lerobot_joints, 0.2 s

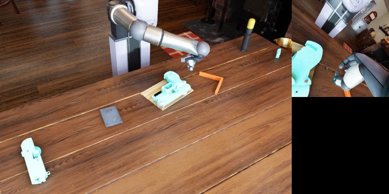R joints 97 10 69 72 140 82 73, 425 72 82, 1 0 -100, -92 38 -1, 4, tips 15 28 90, 15 51 91, 6 36 62, -8 34 55. Torso joints 697. Base. Camera 1275 -695 884, -64 38 -67, 50 86 1
{"j1.pos": 97.2, "j2.pos": 9.9, "j3.pos": 69.0, "j4.pos": 72.4, "j5.pos": 140.0, "j6.pos": 81.8, "j7.pos": 73.5, "grip.pos": 4, "thumb_x.pos": 14.6, "thumb_y.pos": 27.5, "thumb_z.pos": 90.4, "index_x.pos": 15.0, "index_y.pos": 51.2, "index_z.pos": 91.4, "middle_x.pos": 5.6, "middle_y.pos": 36.2, "middle_z.pos": 62.3, "ring_x.pos": -8.4, "ring_y.pos": 34.1, "ring_z.pos": 55.3, "t1.pos": 697.4, "forward.pos": 0.0, "left.pos": 0.0, "turn_left.pos": 0.0}

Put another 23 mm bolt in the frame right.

{"j1.pos": 96.8, "j2.pos": 6.9, "j3.pos": 69.3, "j4.pos": 69.8, "j5.pos": 138.4, "j6.pos": 87.9, "j7.pos": 65.4, "grip.pos": 4, "thumb_x.pos": 14.7, "thumb_y.pos": 27.6, "thumb_z.pos": 90.4, "index_x.pos": 15.0, "index_y.pos": 50.4, "index_z.pos": 91.6, "middle_x.pos": 5.6, "middle_y.pos": 36.3, "middle_z.pos": 62.5, "ring_x.pos": -8.4, "ring_y.pos": 33.3, "ring_z.pos": 54.6, "t1.pos": 697.4, "forward.pos": 0.1, "left.pos": 0.1, "turn_left.pos": 0.0}
